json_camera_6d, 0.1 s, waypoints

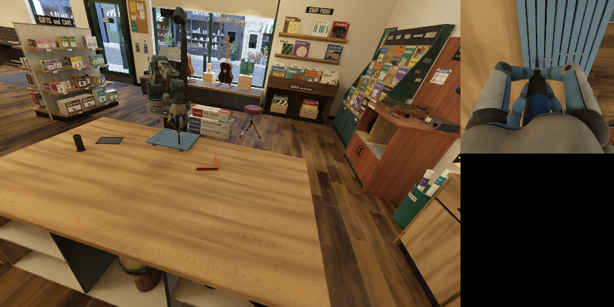R -343 -180 1276, -11 84 52, 85 -20 50, 25, tips 0 -23 156, 23 0 155, 0 22 156, -21 0 156. Base. Camera 695, 10 -85 -51
{"arm": {"position": [-0.343, -0.180, 1.276], "rotation": [-0.521, -0.500, 0.692, 0.846, -0.196, 0.496], "gripper": 0.025, "thumb": [0.000, -0.023, 0.156], "index": [0.023, 0.000, 0.155], "middle": [0.000, 0.022, 0.156], "ring": [-0.021, 0.000, 0.156]}, "base": [0.000, 0.000, 0.000]}

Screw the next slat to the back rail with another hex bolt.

{"arm": {"position": [-0.345, -0.177, 1.278], "rotation": [-0.521, -0.500, 0.692, 0.846, -0.195, 0.496], "gripper": 0.011, "thumb": [0.000, -0.006, 0.147], "index": [-0.005, -0.004, 0.138], "middle": [-0.001, -0.001, 0.143], "ring": [0.006, -0.004, 0.139]}, "base": [0.000, 0.000, 0.000]}
